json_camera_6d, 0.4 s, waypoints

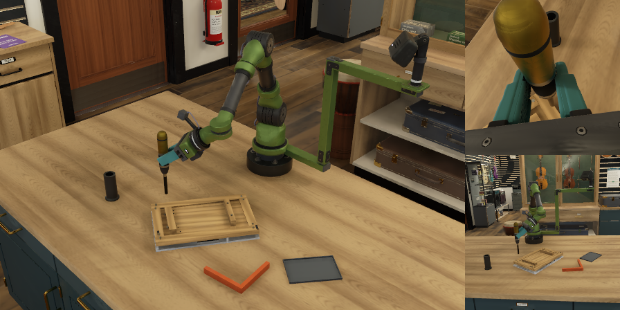R -206 7 1681, -79 39 47, 25 -49 84, 31. Camera 1051, 0 -87 -50
{"arm": {"position": [-0.206, 0.007, 1.681], "rotation": [-0.554, -0.781, -0.287, 0.255, -0.487, 0.835], "gripper": 0.031}}

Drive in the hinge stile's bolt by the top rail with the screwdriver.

{"arm": {"position": [-0.246, 0.027, 1.682], "rotation": [-0.547, -0.788, -0.284, 0.261, -0.482, 0.836], "gripper": 0.000}}
